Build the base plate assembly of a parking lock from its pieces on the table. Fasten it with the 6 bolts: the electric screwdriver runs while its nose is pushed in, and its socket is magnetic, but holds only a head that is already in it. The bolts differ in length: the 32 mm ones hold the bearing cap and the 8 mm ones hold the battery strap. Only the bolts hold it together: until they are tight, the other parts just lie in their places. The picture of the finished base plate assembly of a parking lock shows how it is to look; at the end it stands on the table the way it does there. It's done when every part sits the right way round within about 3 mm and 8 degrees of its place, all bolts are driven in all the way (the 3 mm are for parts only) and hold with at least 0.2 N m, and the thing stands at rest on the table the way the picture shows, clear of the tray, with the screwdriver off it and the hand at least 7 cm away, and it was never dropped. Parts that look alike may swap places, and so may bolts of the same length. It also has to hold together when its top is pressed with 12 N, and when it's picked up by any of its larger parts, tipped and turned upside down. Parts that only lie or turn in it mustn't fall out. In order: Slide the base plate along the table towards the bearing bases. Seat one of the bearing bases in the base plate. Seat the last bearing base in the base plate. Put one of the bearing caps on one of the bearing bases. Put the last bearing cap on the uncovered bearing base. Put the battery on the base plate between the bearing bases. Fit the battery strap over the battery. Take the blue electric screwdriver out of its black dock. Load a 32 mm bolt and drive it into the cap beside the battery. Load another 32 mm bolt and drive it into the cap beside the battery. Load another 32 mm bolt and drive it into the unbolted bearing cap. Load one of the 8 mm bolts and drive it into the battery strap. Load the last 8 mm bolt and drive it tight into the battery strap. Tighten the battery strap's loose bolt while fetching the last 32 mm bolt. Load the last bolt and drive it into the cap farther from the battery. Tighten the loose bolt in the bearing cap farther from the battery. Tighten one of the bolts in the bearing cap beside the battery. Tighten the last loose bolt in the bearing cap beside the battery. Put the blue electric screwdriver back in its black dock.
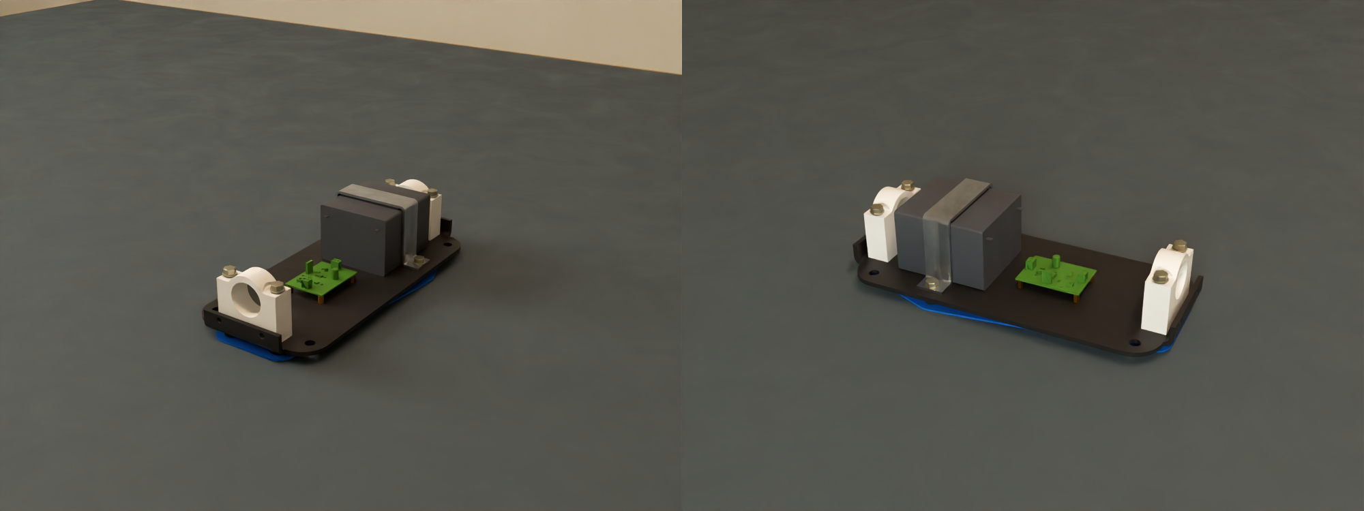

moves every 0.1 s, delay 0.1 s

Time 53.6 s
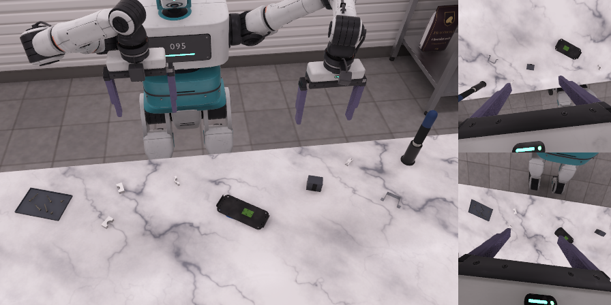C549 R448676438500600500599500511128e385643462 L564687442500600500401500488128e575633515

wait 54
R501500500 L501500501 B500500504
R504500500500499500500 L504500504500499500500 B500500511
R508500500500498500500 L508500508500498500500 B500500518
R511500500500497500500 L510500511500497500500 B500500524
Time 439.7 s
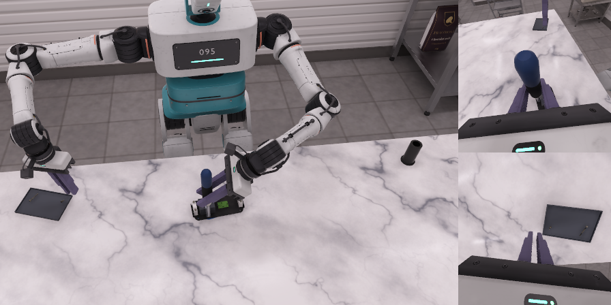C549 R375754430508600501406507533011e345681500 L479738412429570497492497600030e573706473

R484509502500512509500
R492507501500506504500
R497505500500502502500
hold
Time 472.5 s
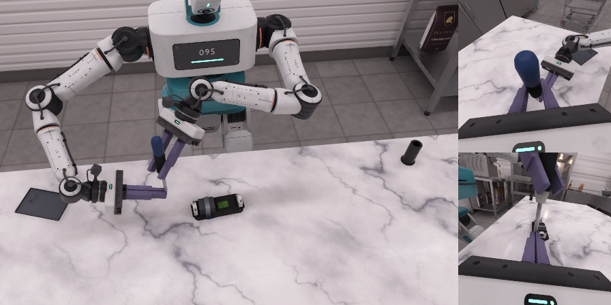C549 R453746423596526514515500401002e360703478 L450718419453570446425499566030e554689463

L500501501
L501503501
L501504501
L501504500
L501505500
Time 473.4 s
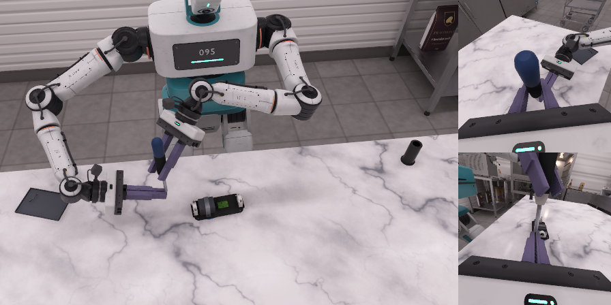C549 R453747423595527514514500401002e360703478 L450720419453570446425500566030e554690463

hold
R501497500500500496500
R502497500500500493500 L500503501
R502497500501500491500
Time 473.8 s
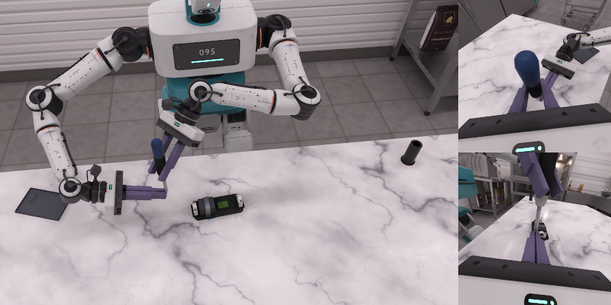C549 R453747423596524514514500401002e360704478 L450720419454570446424500565030e554690463

R502497500502500491500
R502498500501500492500 L500504501
R502497500501500492500
R501497499501500491500
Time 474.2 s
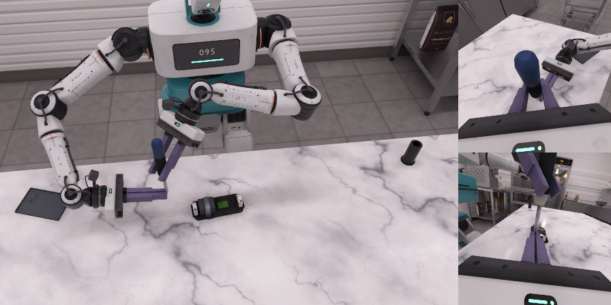C549 R454747423598513514514500401002e362708477 L450720419453570446424500565030e554690463

R502497499501500492500
R502497499501500494500
R501497500 L500503502
L500501502
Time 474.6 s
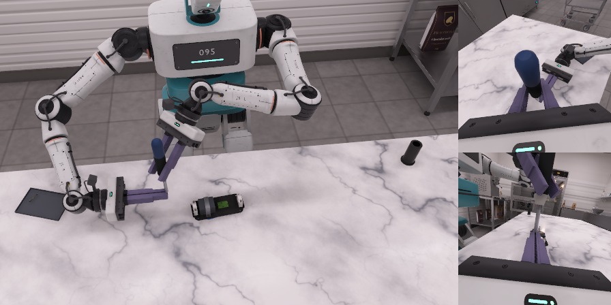C549 R454747423599504514514500401003e364712477 L450720419453570446424500565030e554690463

L500499502
hold
hold
hold
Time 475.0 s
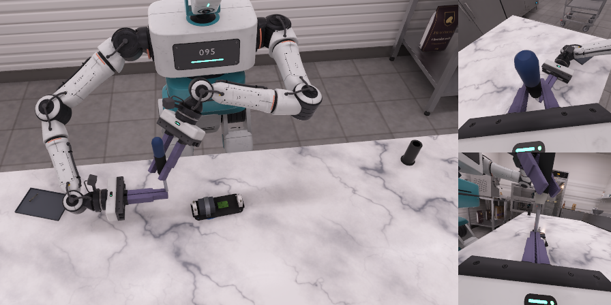C549 R454746423599504515515500401001e364712477 L450719419453570446424500566030e554690463

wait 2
R500499499500500500540
R500499499500500500540
R500499500500500499540
R499499500500500499540
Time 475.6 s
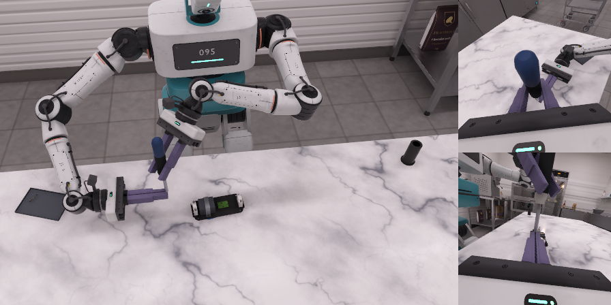C549 R454746423599504515515499401003e364712476 L450719419453570446424500566030e554690463

R500500501500500500540
R500503501501500501540
R500502501501500500540 L500497500
R500501501500500500538
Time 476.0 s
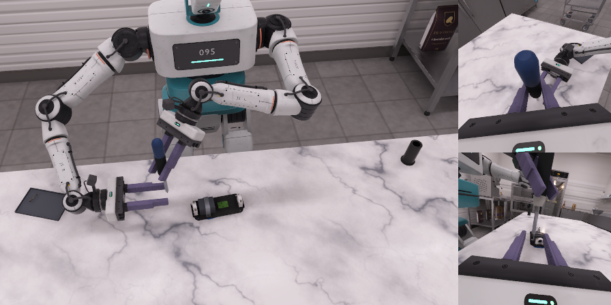C549 R454746423599503515515500401069e364712476 L450720419453570447425499566030e554690463

L500498500
hold
hold
L500497500
L499494501
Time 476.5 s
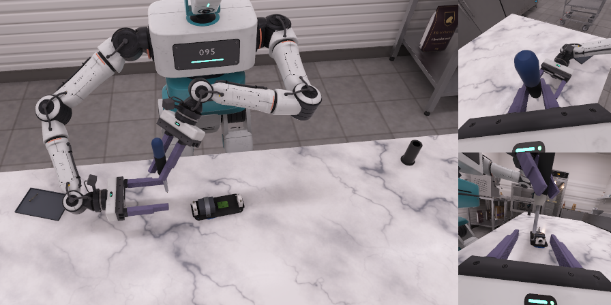C549 R454746423599504515515499401085e364712477 L450720419453570447425499566030e554690463

L499494501
L500496500
hold
hold
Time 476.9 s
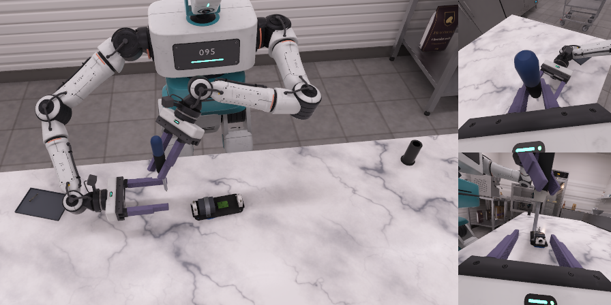C549 R454746423599504515515500401085e364712477 L450718419453570447425499566030e554689463

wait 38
L501500501
L505501501500501500500
L512502503500503500500
R500500500 L523504506499506500500
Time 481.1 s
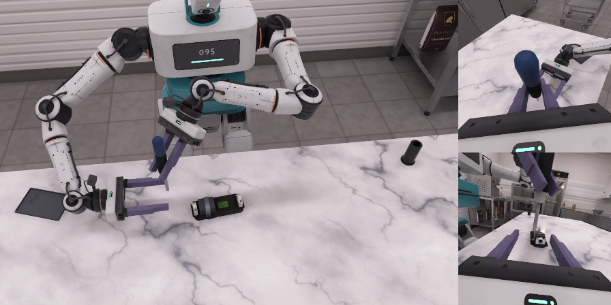C549 R454746423599504515515499401085e364712477 L452719420452570448426500567030e557690464

L534508509499508500500e542506514
L543511510499509500500
L544513511499509500500
L536516509499508500500
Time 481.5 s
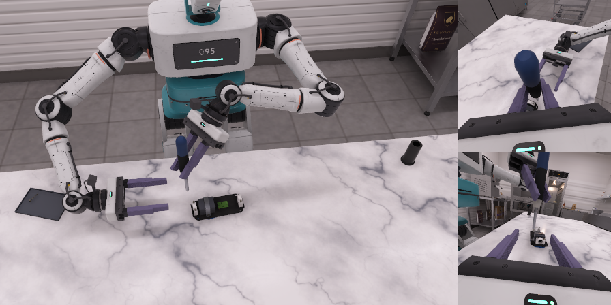C549 R454746423599504515515499401085e364712477 L467723423446569452434501575030e572692469

L526519506500506499500
L514520503500503499500
L505518502
L502513501
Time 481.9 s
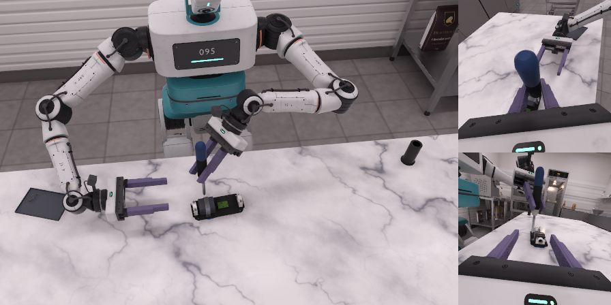C549 R454746423599504515515500401085e364712477 L477732426443569456440502580030e585699479

L501507500
L500503500
hold
hold
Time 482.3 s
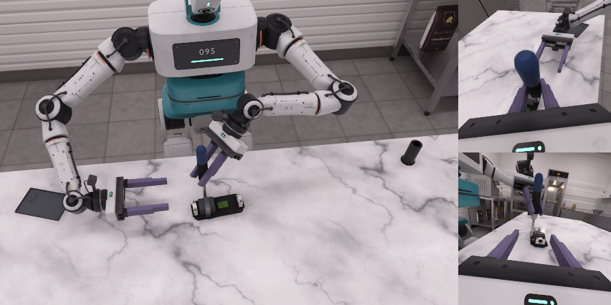C549 R454746423599504515515500401085e364712477 L477734426443569455440502580030e586700479

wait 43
L500500500
L500501499
L501503498
L502503498
L501502498
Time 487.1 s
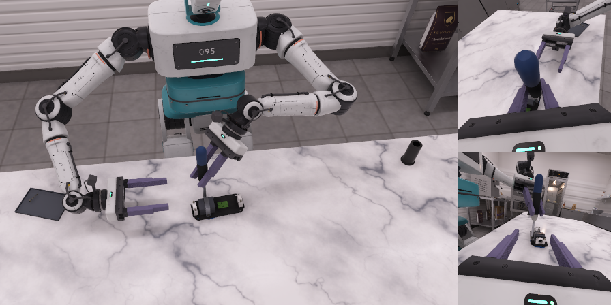C549 R454746423599504515515499401085e364712477 L477735425443569455440502580030e585700479

L501501499
hold
hold
hold
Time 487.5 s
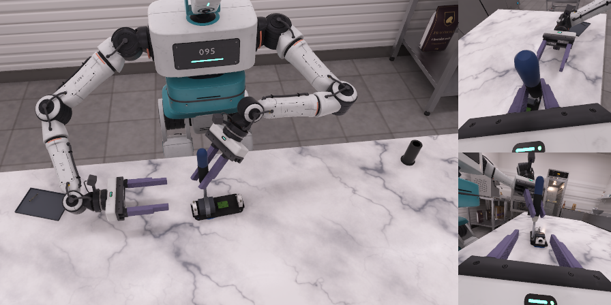C549 R454746423599504515515499401085e364712477 L478736424443569455440502580030e586701480

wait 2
L500499500
L499500500
hold
L499499500
hold
L500499500
hold
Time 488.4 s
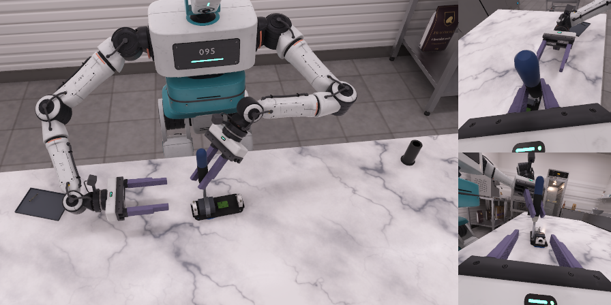C549 R454746423599504515515499401085e364712477 L477736424443569455440502580030e585701480

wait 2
L500501500
L500502500
L500502501
L500503501
L500505501
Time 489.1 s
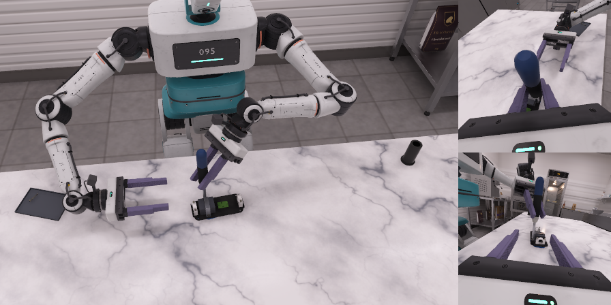C549 R454746423599504515515499401085e364712477 L477737424443569455440502580030e585701480

L500506501
hold
hold
hold
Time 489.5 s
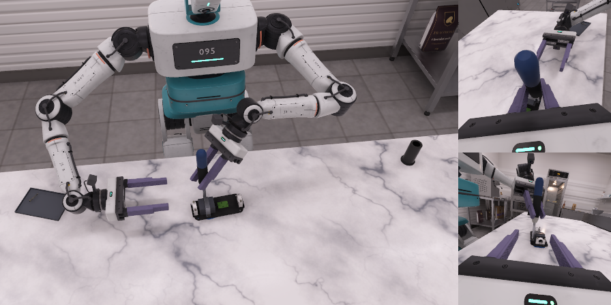C549 R454746423599504515515499401085e364712477 L477737424443569455440502580030e585702480

hold
hold
hold
hold
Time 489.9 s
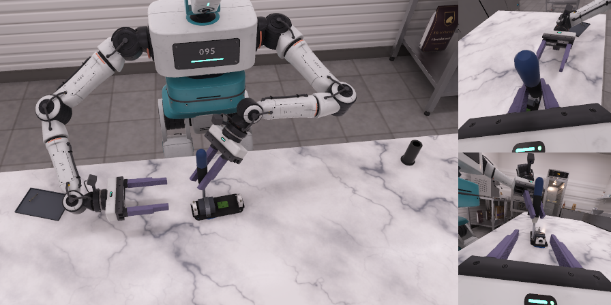C549 R454746423599504515515499401085e364712477 L477737424443568455440502580030e585702480

L502504500
L503504500
L504504500
hold
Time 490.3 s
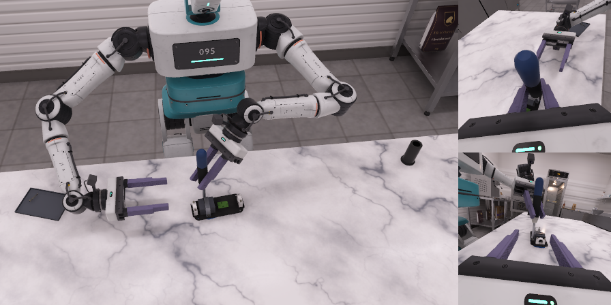C549 R454746423599504515515499401085e364712477 L477737424443568455440502580030e586702480

L502504501
hold
L501504501
hold
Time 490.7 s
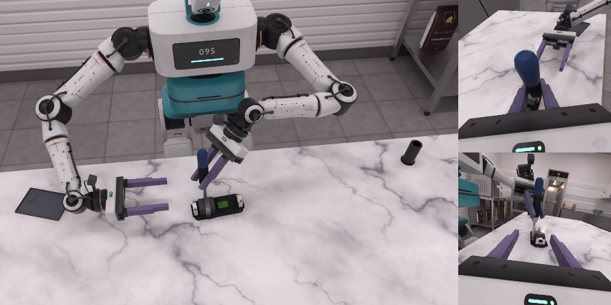C549 R454746423599504515515499401085e364712477 L478737425443568455440502580030e586702480

L500504500
hold
L501504499
hold
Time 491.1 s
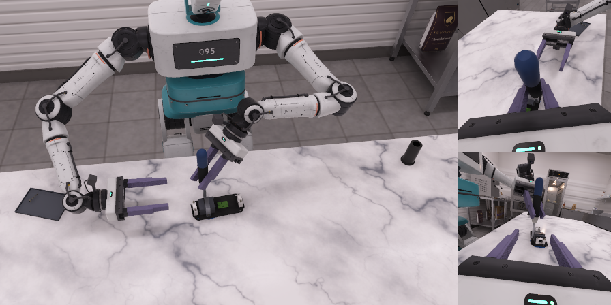C549 R454746423599504515515499401085e364712477 L477737425443569455440502580030e586702480

hold
L502504500
hold
hold
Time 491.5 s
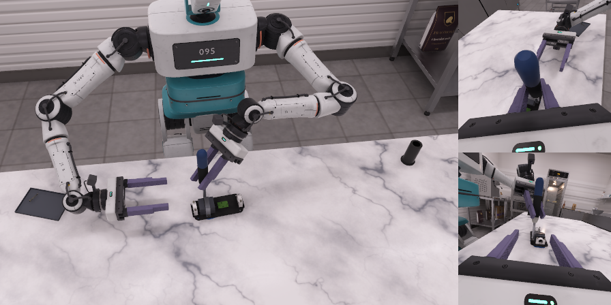C549 R454746423599504515515499401085e364712477 L477737424443568455440502580030e586702480

hold
hold
hold
hold
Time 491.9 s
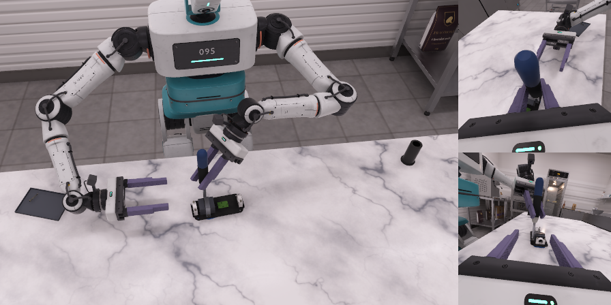C549 R454746423599504515515499401085e364712477 L477737424443568455440502580030e586702480

hold
L501503501
L501501501
L501499501
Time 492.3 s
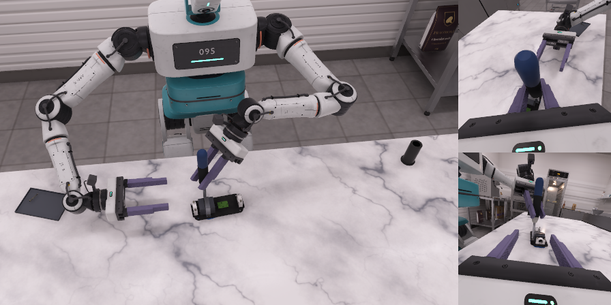C549 R454746423599504515515499401085e364712477 L477737424443568455440502580030e586702480

L500497502e501494498
L500494503
L500492502
L500494501
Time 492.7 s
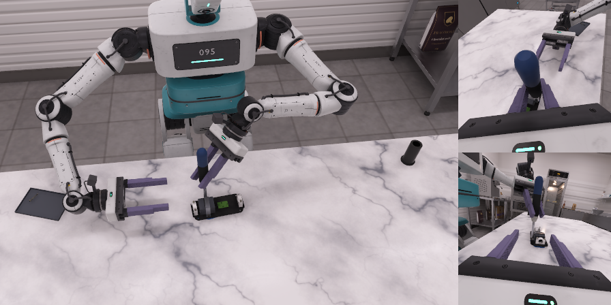C549 R454746423599504515515500401085e364712477 L478736425443569456440502580030e586700480

L500497501
hold
hold
L500499500
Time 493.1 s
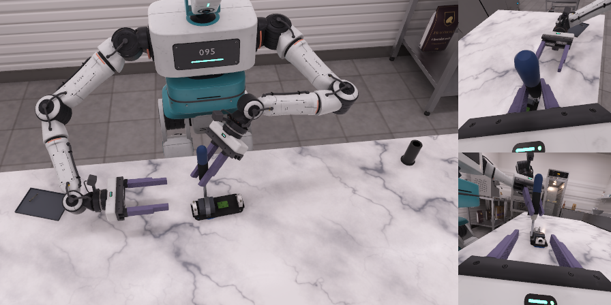C549 R454746423599504515515499401085e364712477 L478735426443569455440502580030e586699479

hold
hold
hold
hold
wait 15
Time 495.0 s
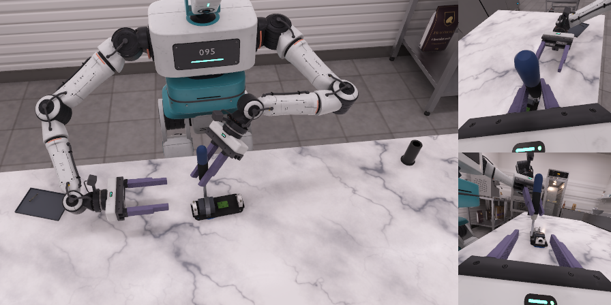C549 R454746423599504515515499401085e364712477 L477735426443569455440502580030e586699479

hold
hold
hold
hold
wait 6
